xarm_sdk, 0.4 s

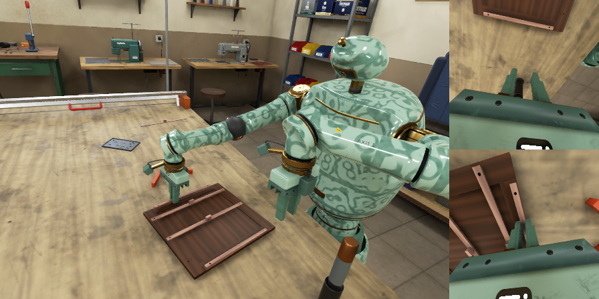R 678 -161 23, 0 0 -100, 23 -97 0, 8. L 520 202 201, -1 0 -100, -99 -17 1, 30. Base. Camera 898 559 598, -43 -78 -45, -89 45 8
right.set_servo_cartesian([678.3, -160.8, 23.3, -180.0, -0.2, 13.2])
right.set_gripper_position(65)
left.set_servo_cartesian([519.9, 201.8, 201.3, 179.7, 0.1, -80.2])
left.set_gripper_position(230)
base.move(0.0, 0.0, 0.0)

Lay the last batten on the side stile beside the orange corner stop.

right.set_servo_cartesian([677.5, -160.7, 19.6, -179.9, -0.2, 13.2])
right.set_gripper_position(165)
left.set_servo_cartesian([520.2, 201.5, 201.2, 179.7, 0.1, -80.2])
